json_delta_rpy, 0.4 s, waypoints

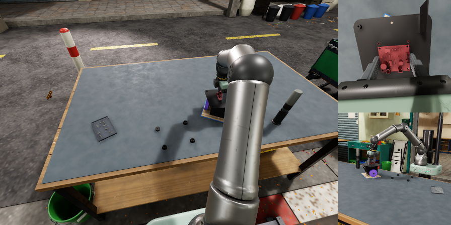R 621 -270 125, -1 -16 -99, -99 11 -1, 62. Base. Camera 12 135 683, 69 -13 -71, -18 -98 0

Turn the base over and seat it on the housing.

{"arm": {"position": {"x": -0.1, "y": -0.1, "z": -4.8}, "rotation": {"roll": -0.1, "pitch": 0.0, "yaw": 0.0}, "grip": 0.74}, "base": {"forward": 0.0, "left": -0.1, "turn_left": 0.0}}
